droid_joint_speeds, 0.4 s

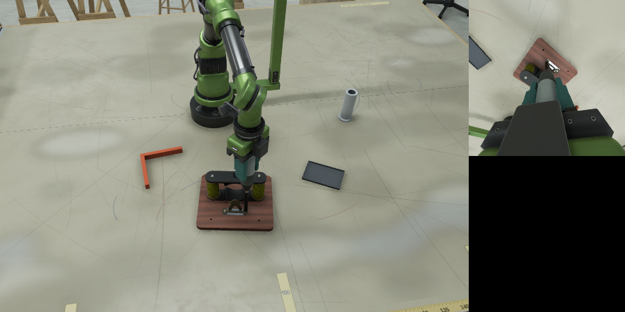R joints 0 25 6 85 -27 83 -58, 454 32 948, 0 -1 -100, 64 -77 0, 35. Camera 1078 -95 1652, -69 11 -72, 15 99 0

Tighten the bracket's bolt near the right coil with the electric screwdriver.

[0.01, 0.01, 0.00, 0.04, 0.03, -0.07, 0.02, 0.74]
